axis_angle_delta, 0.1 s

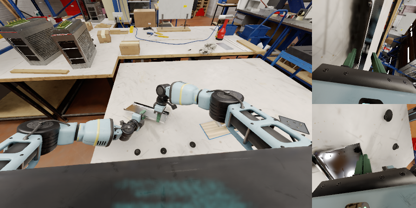R 477 -49 75, -37 18 -91, -82 40 41, 1. L 536 48 63, 81 -41 -42, 38 -19 91, 44. Base. Camera 112 -6 664, 65 -5 -76, -8 -100 0

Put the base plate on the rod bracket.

right position: 0.0 0.0 0.0; rotation: -0.36 -0.53 -0.77 0.2; gripper: 0.1
left position: 0.2 0.0 -0.1; rotation: 0.60 0.51 0.61 0.1
